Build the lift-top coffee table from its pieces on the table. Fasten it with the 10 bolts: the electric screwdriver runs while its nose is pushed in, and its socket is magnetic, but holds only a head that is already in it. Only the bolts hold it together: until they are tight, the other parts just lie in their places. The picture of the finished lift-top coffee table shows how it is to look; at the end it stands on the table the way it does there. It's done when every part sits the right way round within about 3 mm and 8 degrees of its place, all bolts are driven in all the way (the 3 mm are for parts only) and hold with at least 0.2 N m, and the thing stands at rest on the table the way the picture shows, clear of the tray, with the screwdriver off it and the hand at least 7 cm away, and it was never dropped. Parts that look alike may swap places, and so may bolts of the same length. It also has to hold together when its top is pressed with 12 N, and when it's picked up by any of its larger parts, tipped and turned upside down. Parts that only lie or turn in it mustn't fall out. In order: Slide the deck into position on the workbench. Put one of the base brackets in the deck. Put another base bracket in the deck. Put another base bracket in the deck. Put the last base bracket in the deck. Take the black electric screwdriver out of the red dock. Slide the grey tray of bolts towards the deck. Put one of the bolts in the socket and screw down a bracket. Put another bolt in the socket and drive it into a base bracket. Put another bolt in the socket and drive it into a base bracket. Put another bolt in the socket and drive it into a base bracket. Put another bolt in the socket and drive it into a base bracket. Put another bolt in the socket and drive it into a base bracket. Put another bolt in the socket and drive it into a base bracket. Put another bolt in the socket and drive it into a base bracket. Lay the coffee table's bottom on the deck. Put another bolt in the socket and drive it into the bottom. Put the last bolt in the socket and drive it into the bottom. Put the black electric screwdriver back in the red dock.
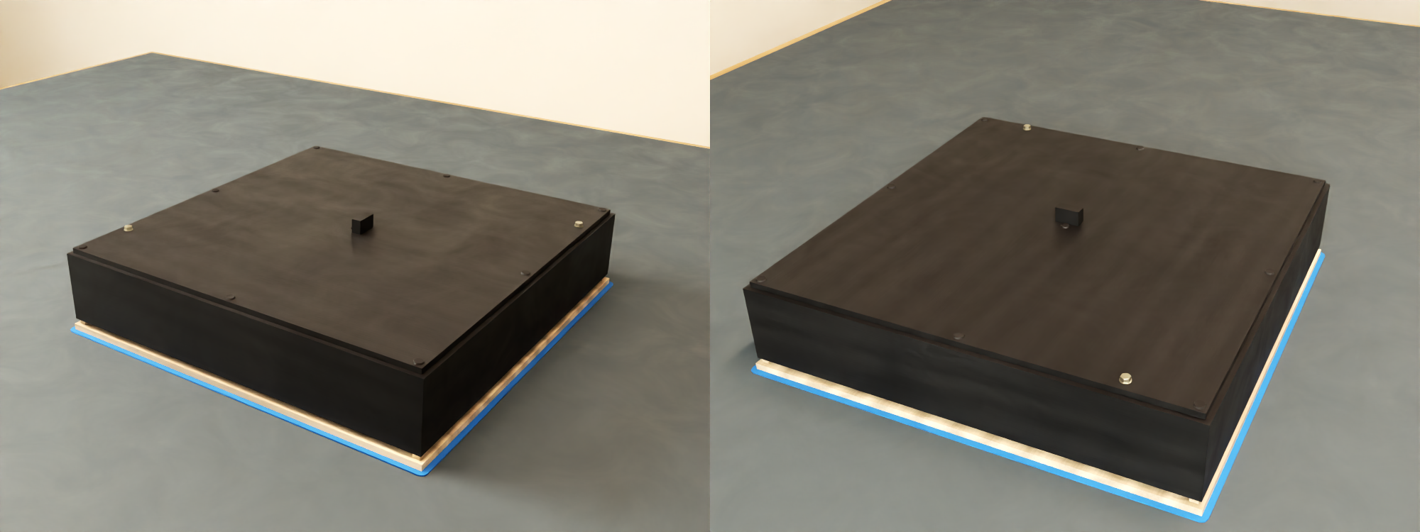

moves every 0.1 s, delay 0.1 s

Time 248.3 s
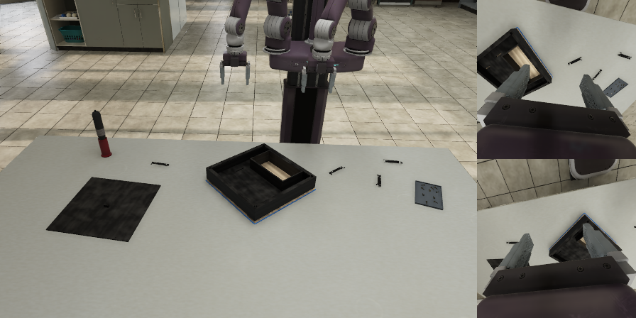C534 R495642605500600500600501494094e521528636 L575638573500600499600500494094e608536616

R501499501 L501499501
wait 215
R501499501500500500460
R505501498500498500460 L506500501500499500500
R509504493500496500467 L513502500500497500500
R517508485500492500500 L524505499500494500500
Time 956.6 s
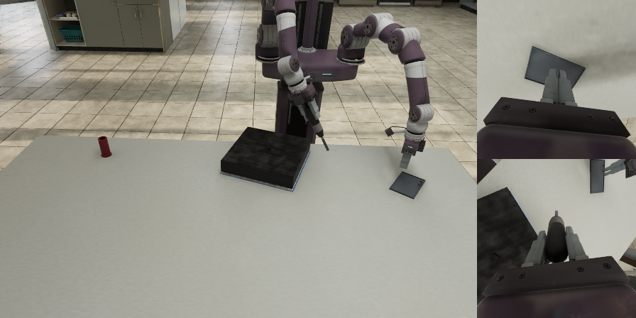C534 R574659556547587489570455444035e541556608 L664700532500600500548500588005e651589576

B505515499
hold
hold
hold
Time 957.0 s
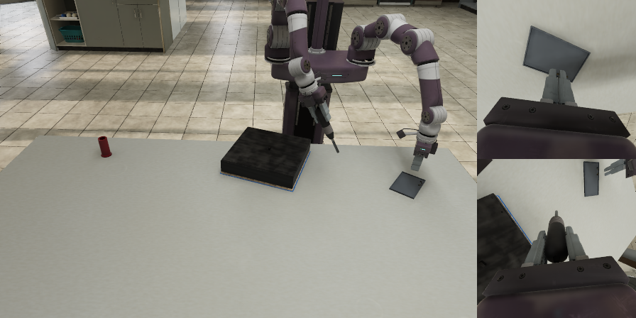C534 R581659554547587489570455444035e548556605 L671700529500600500549500587005e658588572

hold
hold
hold
hold
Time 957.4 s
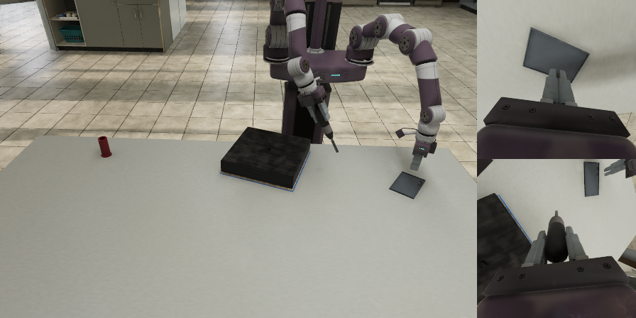C534 R581659554547587489570455444035e548556605 L671700529501600500549500587005e659589573

hold
hold
hold
hold
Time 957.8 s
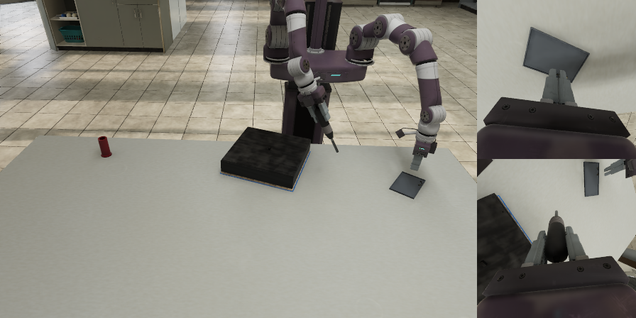C534 R581659554547587489570455444035e548556605 L671700529501600499549500587005e659589573

hold
hold
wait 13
L500499501500498500495
L501500501500494500500
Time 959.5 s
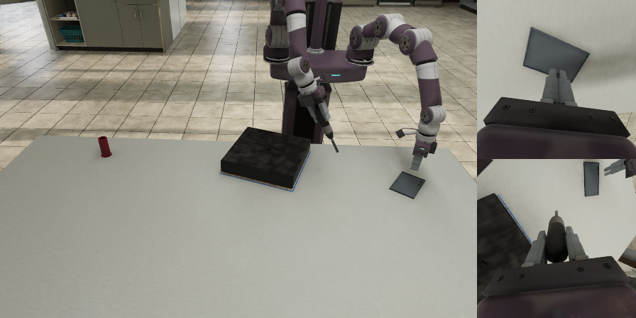C534 R581659554547587489570455444035e548556605 L671700529501600500548500587005e659589573

L504501500500486500500
L507502498500477500500
L509503497500469500500
L511504497499463500500
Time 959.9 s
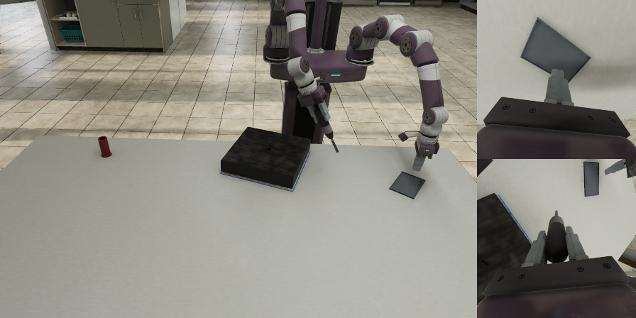C534 R581659554547587489570455444035e548556605 L674701528500600500520500598000e660591572

L513504497499459500500
L513504497500459500500
L512504496500459500500
L512504496499459499500
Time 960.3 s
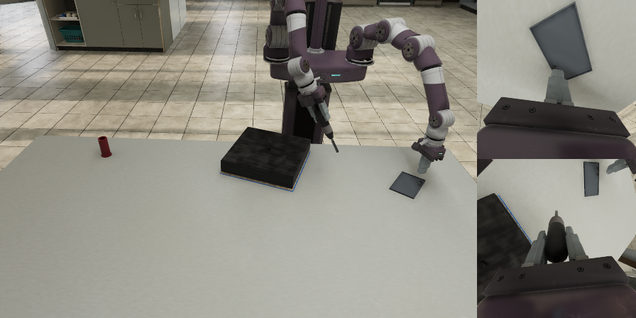C534 R581659554547587489570455444035e548556605 L679703526500600500469500595000e663595572

L512505497499461499500
L511507498500465500500
L508510498500472500500
L505512499499482499500
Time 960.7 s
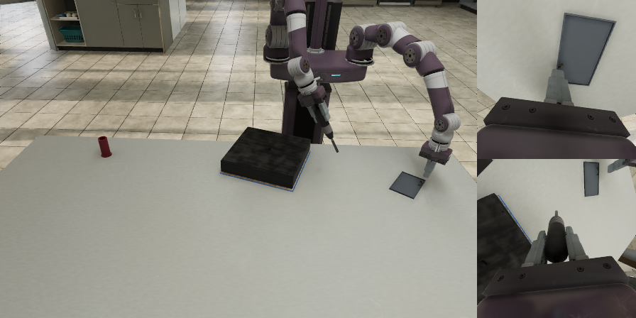C534 R581659554547587489570455444035e548556605 L683706524500600500424499566000e666600572

L502511500499490499500
L500508501
L500505501
hold
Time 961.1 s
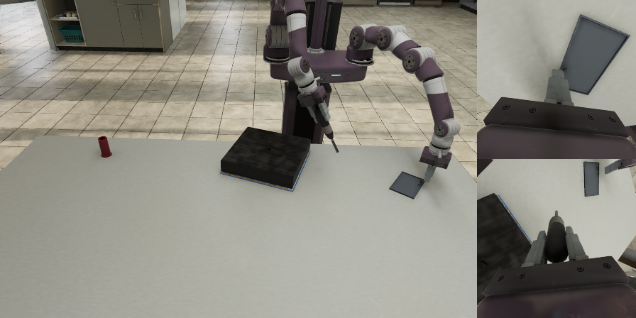C534 R581659554547587489570455444035e548556605 L684711524500600500417500555000e666605572

hold
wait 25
L499500501
L499503501
L499507501
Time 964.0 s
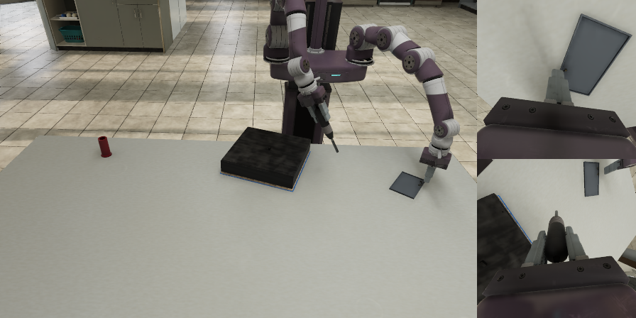C534 R581659554547587489570455444035e548556605 L685711524500600500417501555000e666606572

L498512501
L497513501
L496511502
L495507503
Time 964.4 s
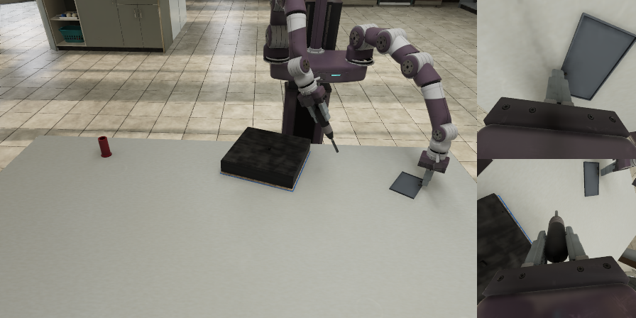C534 R581659554547587489570455444035e548556605 L684716524500600500417500555000e666611572

L492502505
L490499506
L489499507
L489499508
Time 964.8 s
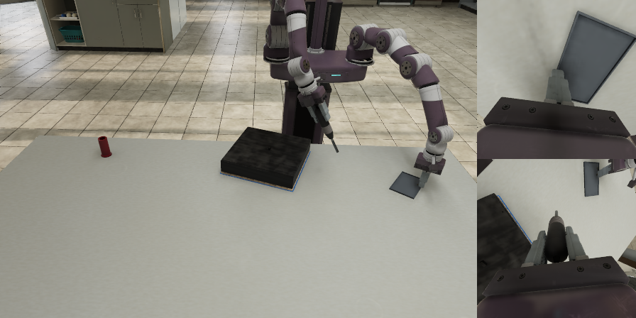C534 R581659554547587489570455444035e548556605 L682718525501600499417501555000e665611572

L490499508
L491497507
L495492504
L499486503
